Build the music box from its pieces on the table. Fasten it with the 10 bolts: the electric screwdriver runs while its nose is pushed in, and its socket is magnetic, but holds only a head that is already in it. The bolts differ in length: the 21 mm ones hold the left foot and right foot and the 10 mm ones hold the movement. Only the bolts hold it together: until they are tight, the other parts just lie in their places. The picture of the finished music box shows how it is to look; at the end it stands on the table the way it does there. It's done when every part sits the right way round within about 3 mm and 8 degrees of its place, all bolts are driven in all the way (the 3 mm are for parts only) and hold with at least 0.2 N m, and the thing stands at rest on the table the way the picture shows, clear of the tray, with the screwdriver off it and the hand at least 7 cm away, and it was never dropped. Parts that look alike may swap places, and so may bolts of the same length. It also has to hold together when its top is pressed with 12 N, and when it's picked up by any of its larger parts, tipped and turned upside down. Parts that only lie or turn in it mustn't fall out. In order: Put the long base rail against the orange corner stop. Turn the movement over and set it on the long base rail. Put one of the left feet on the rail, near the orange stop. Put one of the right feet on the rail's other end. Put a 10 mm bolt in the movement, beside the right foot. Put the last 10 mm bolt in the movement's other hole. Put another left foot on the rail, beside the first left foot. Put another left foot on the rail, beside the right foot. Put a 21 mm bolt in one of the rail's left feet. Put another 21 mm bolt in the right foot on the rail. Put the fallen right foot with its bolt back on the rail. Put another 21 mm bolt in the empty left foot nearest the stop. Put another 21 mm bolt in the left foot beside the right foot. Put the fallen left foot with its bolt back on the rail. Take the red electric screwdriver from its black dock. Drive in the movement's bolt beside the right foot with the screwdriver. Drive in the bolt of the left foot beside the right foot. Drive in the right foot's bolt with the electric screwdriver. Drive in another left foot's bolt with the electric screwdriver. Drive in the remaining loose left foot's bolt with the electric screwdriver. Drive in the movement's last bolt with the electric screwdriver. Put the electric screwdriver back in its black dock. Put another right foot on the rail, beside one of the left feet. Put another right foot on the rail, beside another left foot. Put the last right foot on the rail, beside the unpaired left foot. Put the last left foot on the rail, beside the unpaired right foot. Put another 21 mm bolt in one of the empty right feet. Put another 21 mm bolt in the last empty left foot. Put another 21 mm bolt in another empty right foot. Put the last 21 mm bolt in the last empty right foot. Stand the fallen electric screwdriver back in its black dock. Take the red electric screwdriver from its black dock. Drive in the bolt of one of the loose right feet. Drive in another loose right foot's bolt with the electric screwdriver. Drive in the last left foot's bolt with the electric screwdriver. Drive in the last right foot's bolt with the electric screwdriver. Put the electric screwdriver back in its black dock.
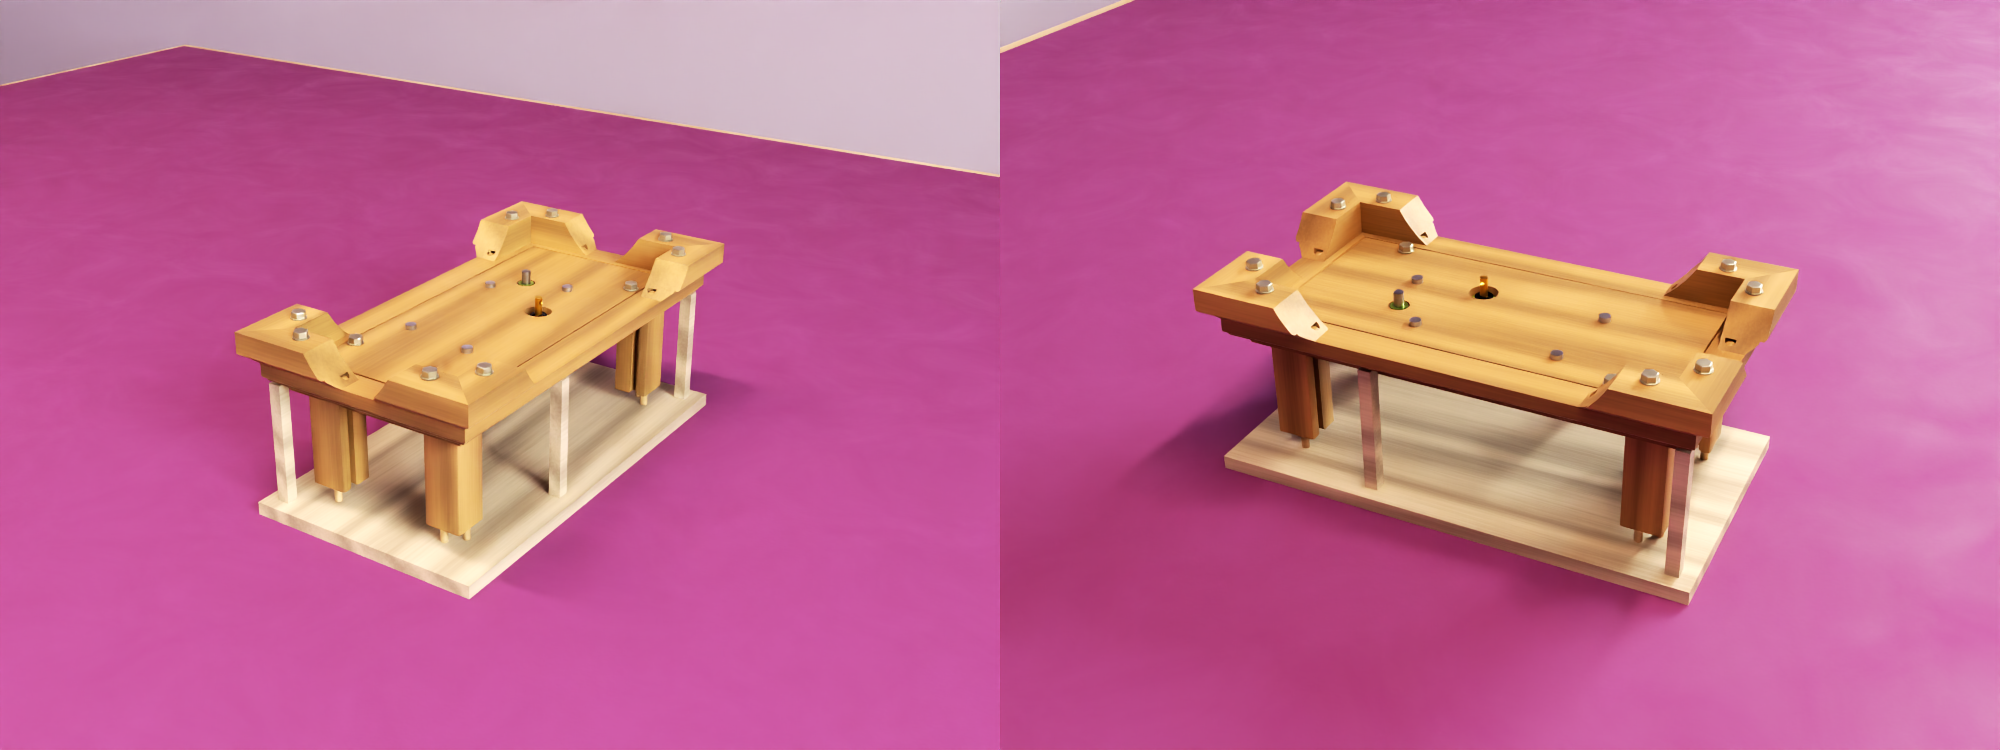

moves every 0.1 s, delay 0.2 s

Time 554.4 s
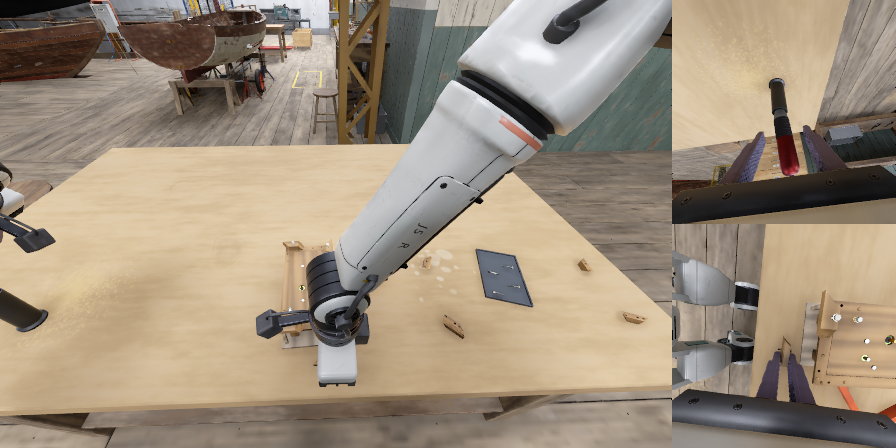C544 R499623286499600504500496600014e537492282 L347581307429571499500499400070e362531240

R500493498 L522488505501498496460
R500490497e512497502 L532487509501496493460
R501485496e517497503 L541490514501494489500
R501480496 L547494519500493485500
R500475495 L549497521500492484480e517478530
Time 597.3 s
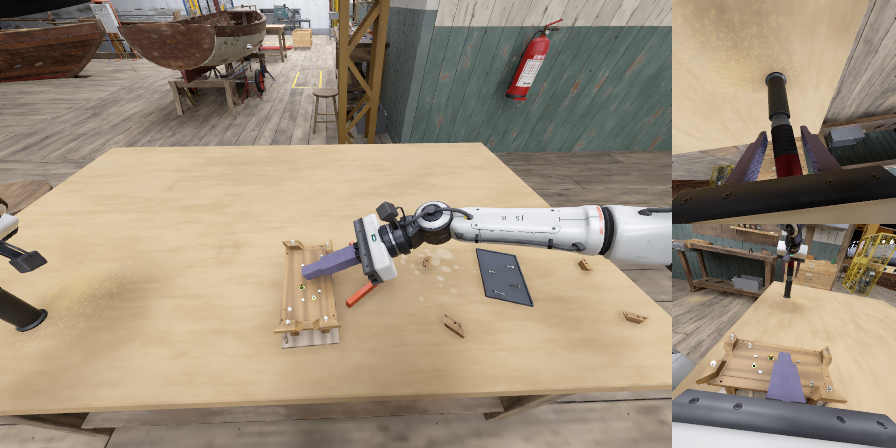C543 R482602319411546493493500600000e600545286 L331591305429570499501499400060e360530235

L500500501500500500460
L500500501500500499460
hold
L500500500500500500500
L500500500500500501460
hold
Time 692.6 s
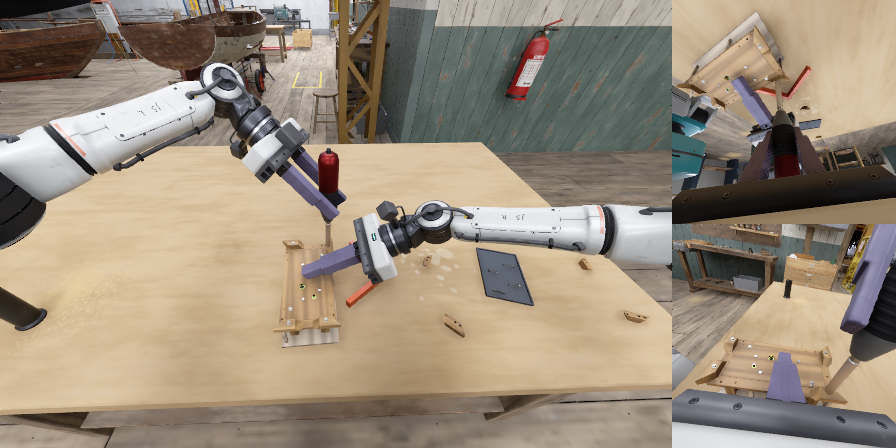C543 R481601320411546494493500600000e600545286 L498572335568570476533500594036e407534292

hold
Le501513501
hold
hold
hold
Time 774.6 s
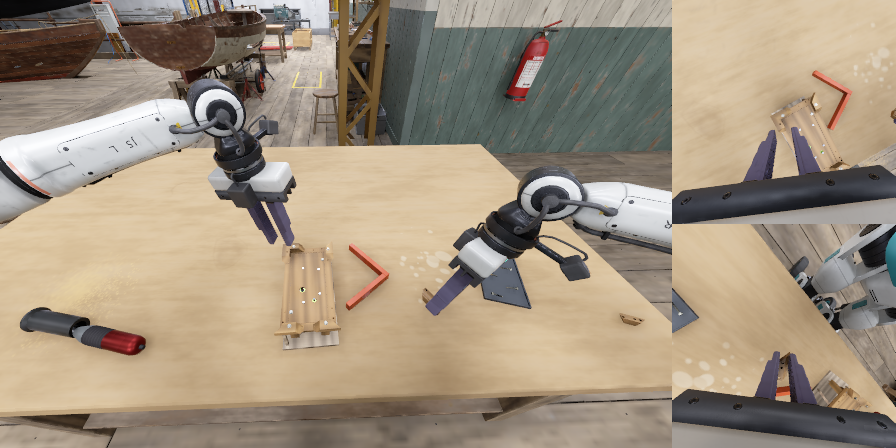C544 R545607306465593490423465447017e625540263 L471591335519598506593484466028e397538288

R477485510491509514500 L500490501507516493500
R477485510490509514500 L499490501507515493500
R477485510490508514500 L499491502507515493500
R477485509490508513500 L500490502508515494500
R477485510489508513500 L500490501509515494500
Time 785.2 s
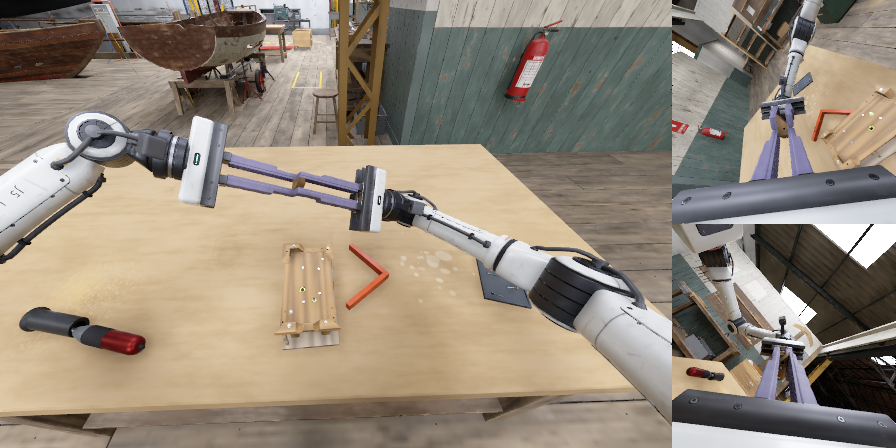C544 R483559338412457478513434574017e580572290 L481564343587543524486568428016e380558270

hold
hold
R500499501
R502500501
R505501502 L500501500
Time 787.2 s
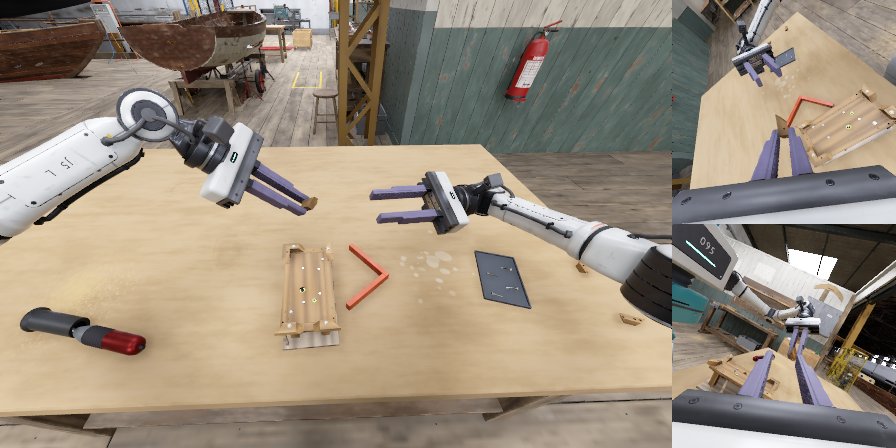C544 R522575339403492476480472594043e602559284 L484579343563576517480538410016e389548282

R528510499489500486500 L502518500491493515500
R528510499488501486500 L502518500492492515500
R528511498488501486500 L503517500492491514500
R528511499488501486500 L502517500493491514500
R529510499489502486500 L501517500493492515500
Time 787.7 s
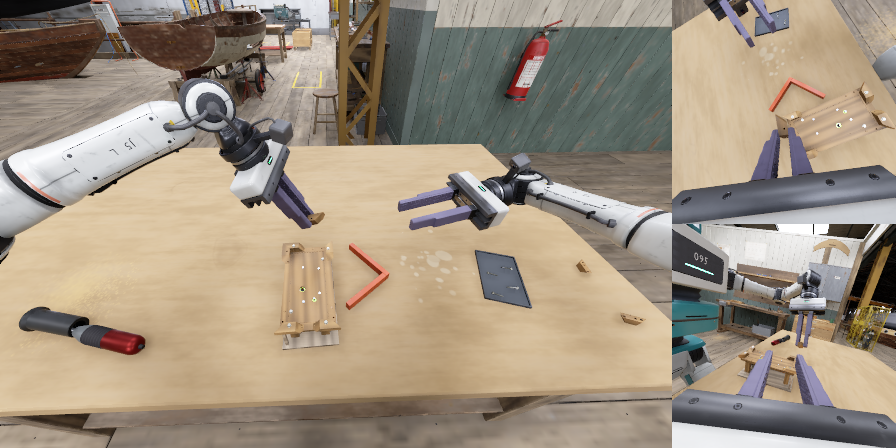C544 R538580338404512477476500597043e608551281 L485588343538592511487517402016e402542291

R529510499489503486500 L502517500493492515500
R529510499489504486500 L502517500494491515500
R528511499488504486500 L501516501496492514500
R529510499489505486500 L501516500496493512500
R528510499489505486500e504487497 L501516500497495509500
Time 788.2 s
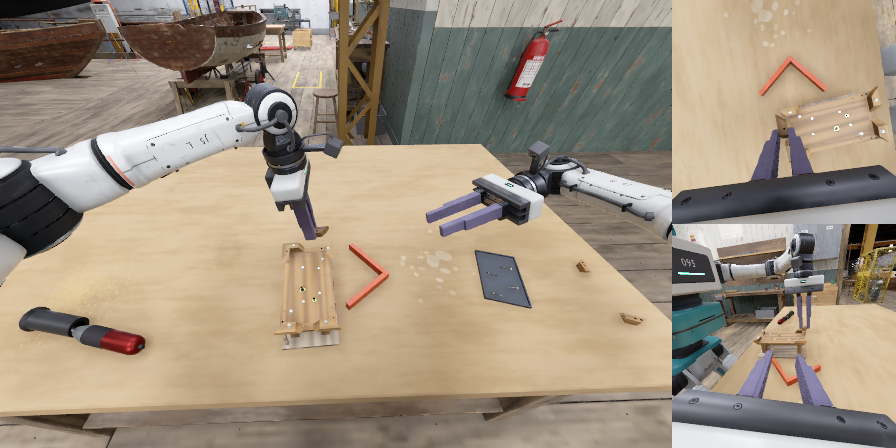C544 R554585337408531478486527595043e612546279 L486597343509599503500503400016e419538297

R529510498489505486500 L501515500499497506500
R529509499490506486500 L501512500
R529509499490507486500 L500508500500499500500
R530509499490508486500 L500505500
R530510499491508486500 L500502500
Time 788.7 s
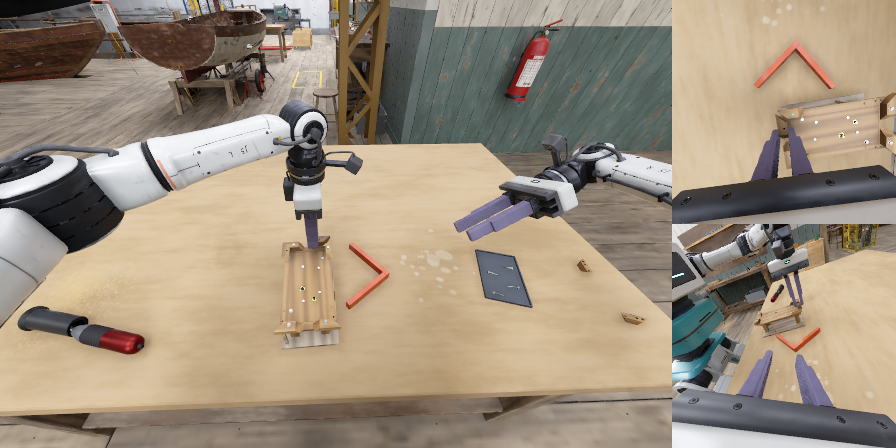C544 R570590336416550480507547588043e614540277 L486604343500600501505501400016e426540298

R530510498491508486500
R530509499491509487500
R530509499492510487500
R530510499492510487500
R530510499492510487500
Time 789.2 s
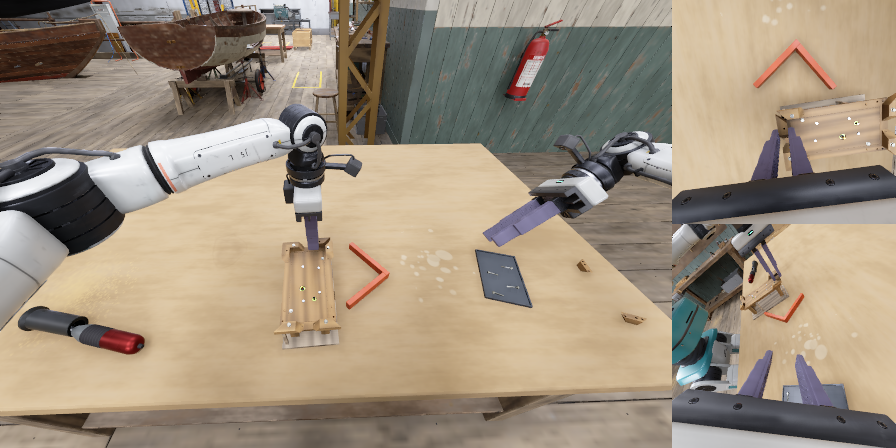C544 R586595335427567483534557575043e616536275 L486604343500600501506501400016e426540298

R530509499493511487500e502491498
R530509499493511487500 Le501496500
R530508499494512487500e504493496
R530509499494512487500
R531510499494512487500
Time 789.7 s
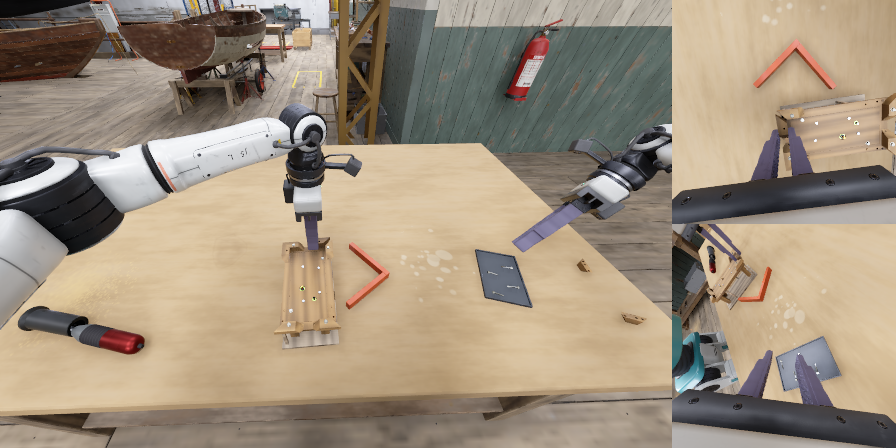C544 R603599334442580486562555556043e617532274 L486604343500600501506501400016e426539298

R530508500495513487500
R530508499496513487500
R531508499497513488500
R531509500497514488500
R531508500497514488500
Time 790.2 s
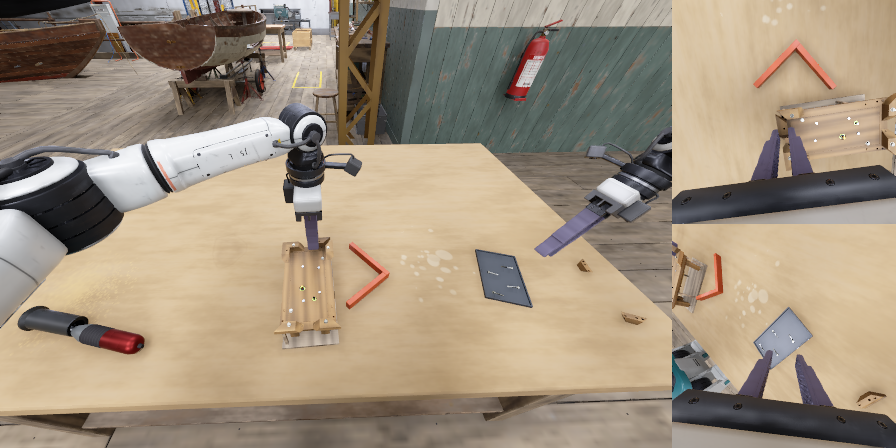C544 R619604333459591491585542533043e619531271 L486604343500600501506501400016e426539298

R531508500498514488500
R532508499498514488500
R532507499499515489500e506504494
R531507500500515489500
R531508500500515489500
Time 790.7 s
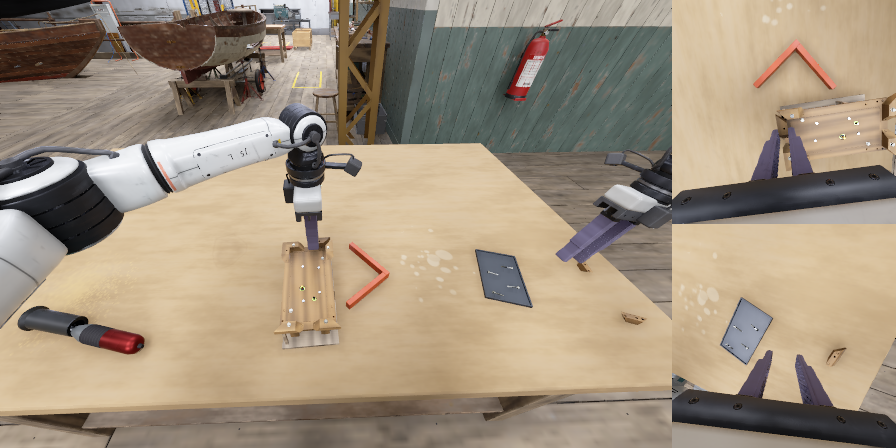C544 R636608333478597495597523506043e621531269 L486604343500600501506501400016e426539298

R530507500501514489500
R530507499501514489500
R526509499501512491500e504506495
R520512500501509493500
R512513500501506496500
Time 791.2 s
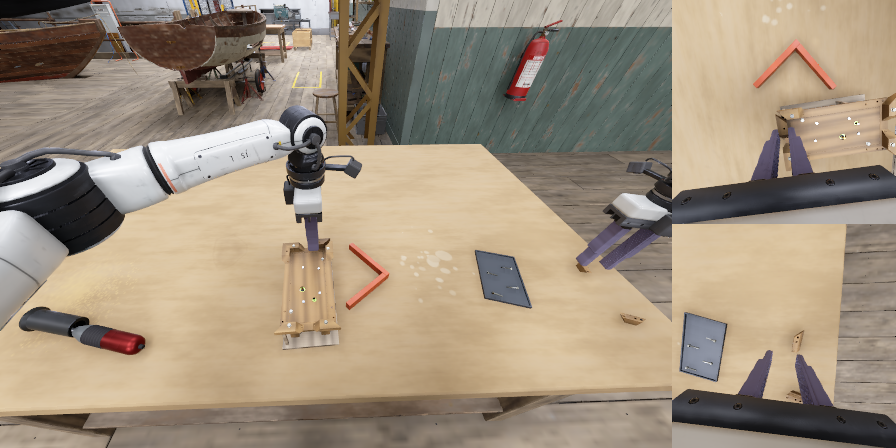C544 R652613332496600499598504480043e623533266 L486605343500600501506501400016e426539298

R505510500501503498500
R501505500
hold
hold
hold
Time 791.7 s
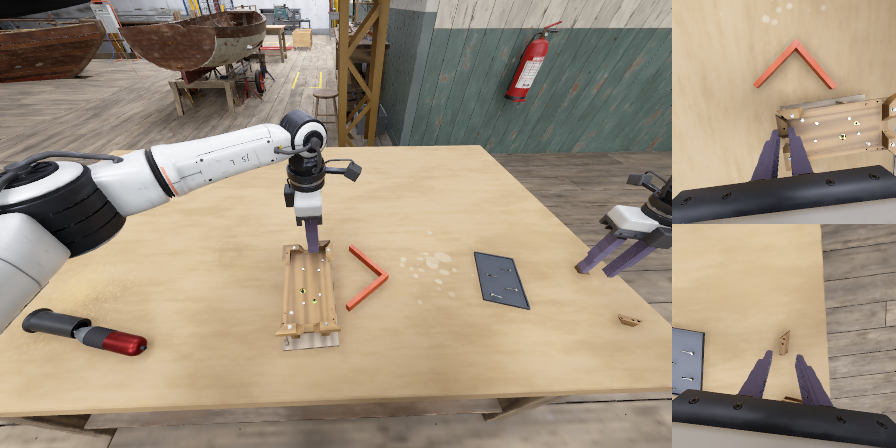C544 R652623335500600500597500476043e621540269 L482610344500600501507501400016e423545298

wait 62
R501500501500500500490
R501501505502499499500 L501500500
R501502511505497499500 L502501500
R502503516507496499500 L503501499
R503505518508496498500 L503501499
R503508515507496498500 L502502500
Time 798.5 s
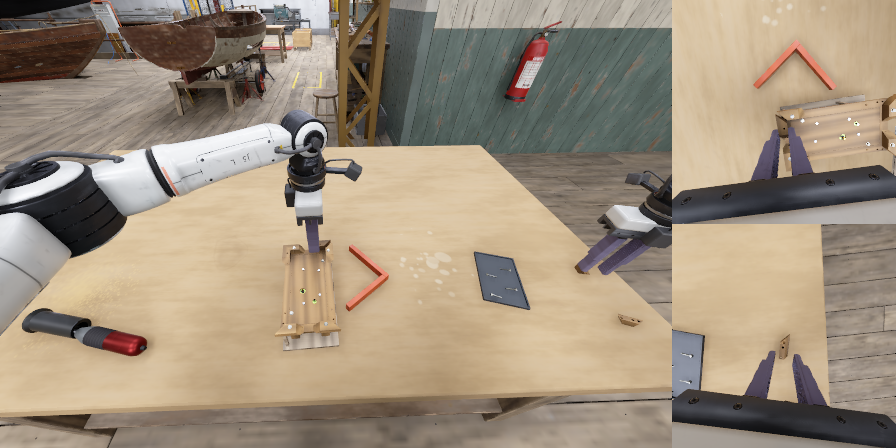C544 R652623339501600505598500479033e621541269 L483611344500600501508501400016e424545298

R502510510505497499500
R501510506 L499501500
R500508502 L499501499
R500505500 L501501499
R500503499
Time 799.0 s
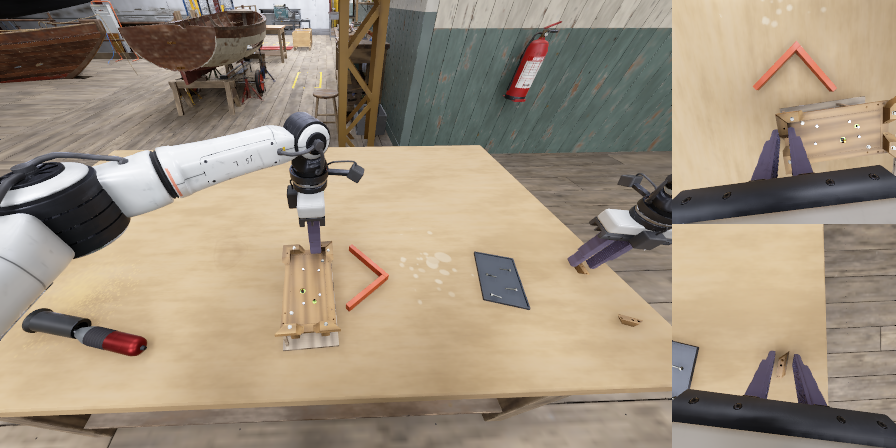C544 R653628344502599514599500484033e620544270 L483611343500600501507501400016e424545298

R500502500 L501500501
L500500502
L499501501
L499501500
L500502500
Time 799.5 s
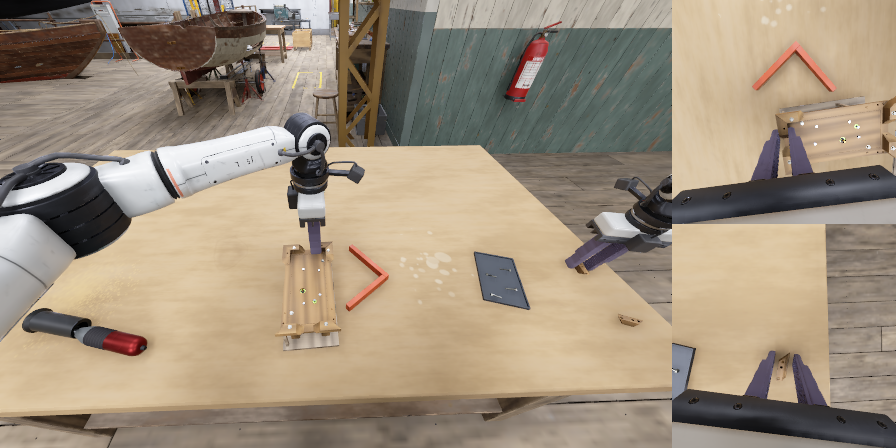C544 R653629344502599514599500484033e620544270 L484611343500600500507500400016e424545298

hold
L500502500
R500500500500500500478
hold
hold
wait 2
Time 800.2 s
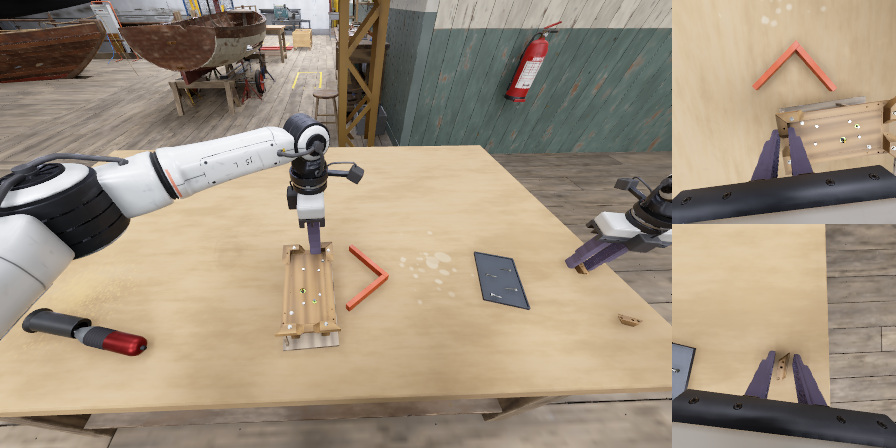C544 R653629344502599514599500484033e620544270 L483612343500600501507501400016e424545298

hold
hold
R500500500500500500494
hold
hold
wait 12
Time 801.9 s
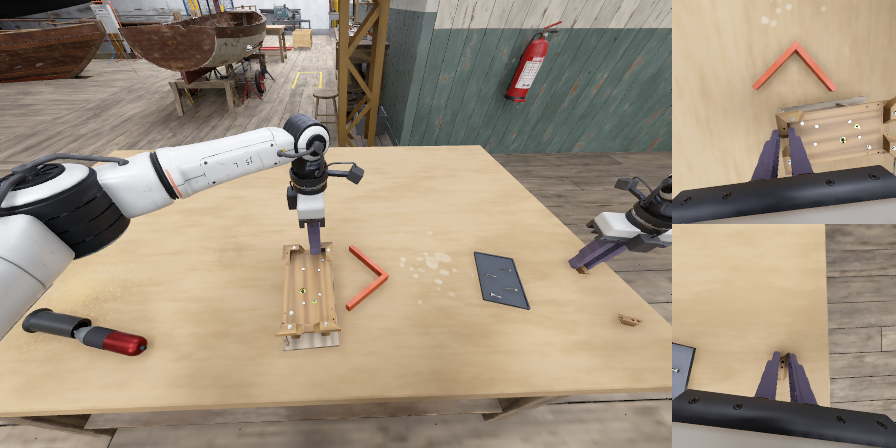C544 R653629344502599514599500484017e620544270 L483612343500600501507501400016e424545298

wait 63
L500501501500500500515
L500501501500500500509
hold
hold
hold
hold
R500498500 L500499499
R500495500 L500497500
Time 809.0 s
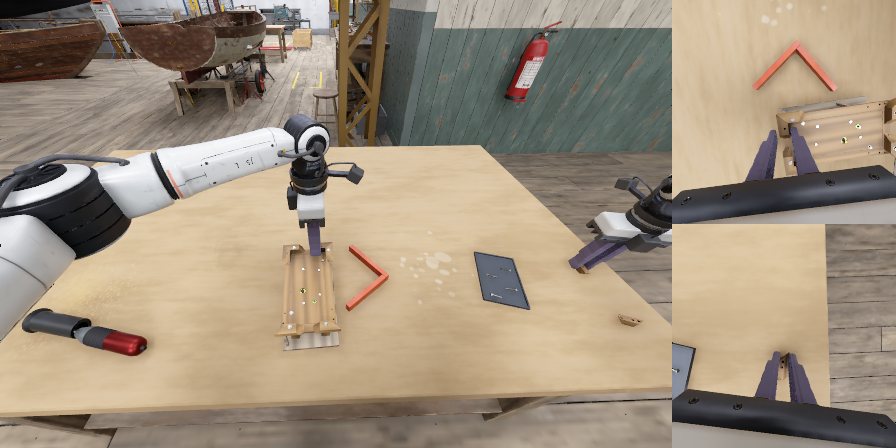C544 R653629344502599514599500484017e620544270 L483612343500600501507501400025e424545298

R499490500 L501492500
R496486500500499501500 L502485500
R489483499502498504500 L503481499498501497503
R479483498505496507500 L505480498497501494500
R470485497507495509500 L507483496495501491500
